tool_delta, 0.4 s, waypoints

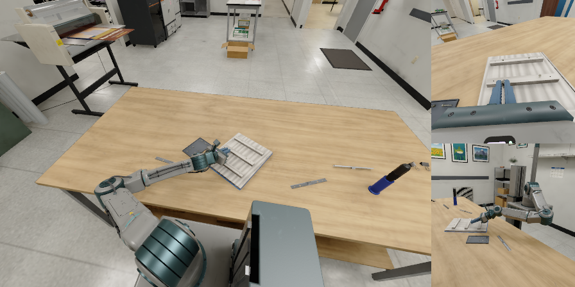R 63 711 618, 60 43 67, 74 0 -67, 6. Base. Head -80 47. Camera 772, 0 73 69, 100 0 0

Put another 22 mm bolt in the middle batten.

R505500510500500500494 B500500500
